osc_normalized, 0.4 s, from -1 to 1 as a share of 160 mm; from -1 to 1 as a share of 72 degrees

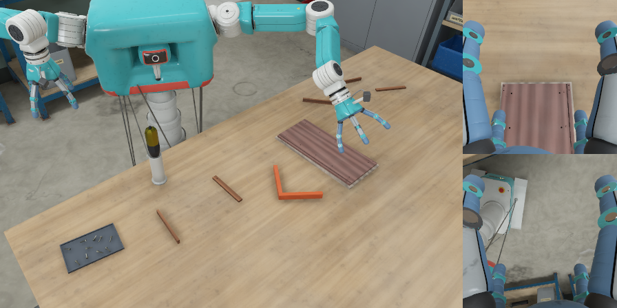R 393 -291 266, 0 0 -100, -55 -83 0, 126, tips 0 -73 123, 72 0 123, 0 72 123, -72 0 123. L 596 576 146, 67 37 -64, 74 -40 54, 126, tips 0 73 123, 73 0 123, 0 -73 123, -73 0 123. Base. Camera 1390 15 903, -72 15 -68, 20 98 0

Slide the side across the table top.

[0.000, 0.000, 0.000, 0.000, 0.000, 0.000, -1.00, 0.000, 0.000, 0.000, 0.000, 0.000, 0.000, 0.000, 0.000, 0.000, 0.000, 0.000, 0.000, 0.087, 0.064, -0.040, 0.000, 0.000, 0.000, -1.00, 0.000, 0.000, 0.000, 0.000, 0.000, 0.000, 0.000, 0.000, 0.000, 0.000, 0.000, 0.000, 0.000, 0.000, 0.000]
